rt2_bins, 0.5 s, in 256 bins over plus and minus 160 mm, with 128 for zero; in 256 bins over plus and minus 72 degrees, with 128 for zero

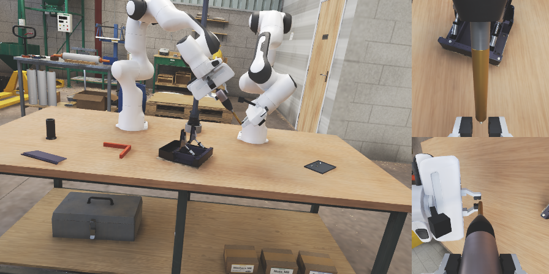R 449 117 314, 2 66 -75, -1 -75 -66, 37. L 451 238 193, -2 -64 -77, -100 3 0, 15. Camera 1781 46 527, -95 2 -30, -1 99 10

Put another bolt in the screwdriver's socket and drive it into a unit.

0 128 128 128 128 128 128 168 128 130 127 128 128 128 219
